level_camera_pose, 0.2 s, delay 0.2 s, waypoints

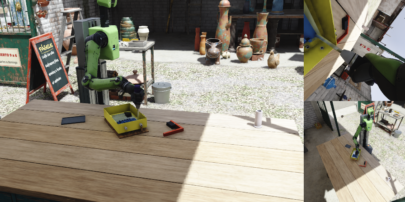R -102 632 1611, -1 13 -99, 99 12 0, 0, tips 36 63 103, 20 35 71, 6 34 71, -9 30 66. Base. Camera 1590, -1 37 93, 100 3 0
R474658653499513401599512500000t500500500i500500500m500500500r500500500 B500500500

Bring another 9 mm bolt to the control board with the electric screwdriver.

R474654653497512401599513499000t498504498i502510485m500509488r500511486
